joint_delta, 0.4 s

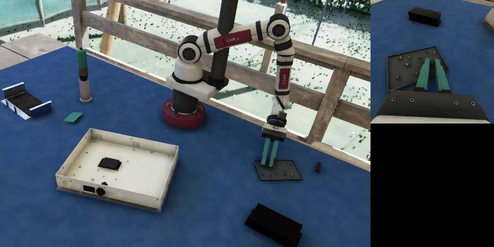R joints -112 59 110 -97 70 -31, 67 385 17, 82 23 -53, 27 -96 0, 14. Camera 969 546 768, -71 -39 -58, -54 84 9

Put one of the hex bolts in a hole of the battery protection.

R500498501501500499486
